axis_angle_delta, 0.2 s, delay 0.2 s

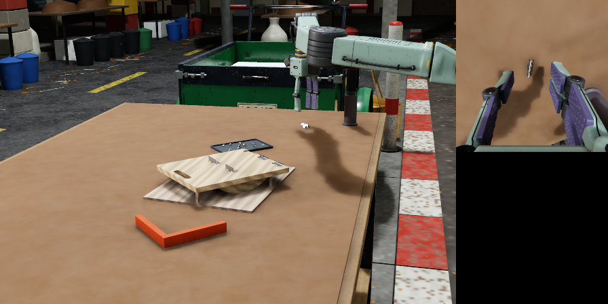R 688 -400 73, 0 0 -100, -58 -82 0, 50. Base. Camera 386 1511 483, 27 -92 -28, -96 -27 -2

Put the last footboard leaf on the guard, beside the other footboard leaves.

position: 0.1 0.4 -1.5; rotation: 0.00 0.00 1.00 37.4; gripper: 4.4
base: 0.0 0.0 0.0
